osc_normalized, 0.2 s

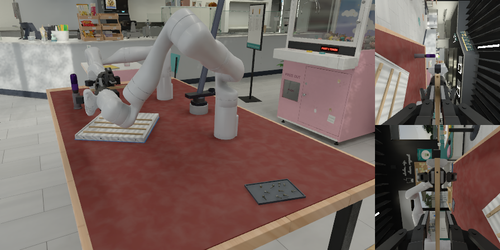R 466 81 211, 0 100 -1, -1 -1 -100, 30. L 538 134 211, 0 -100 0, 0 0 100, 8. Camera 730 1251 489, -44 -82 -36, -88 47 0

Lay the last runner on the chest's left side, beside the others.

[0.000, 0.025, -0.003, 0.000, 0.000, 0.000, 0.29, 0.000, 0.000, 0.000, 0.000, 0.000, 0.000, 1.00]
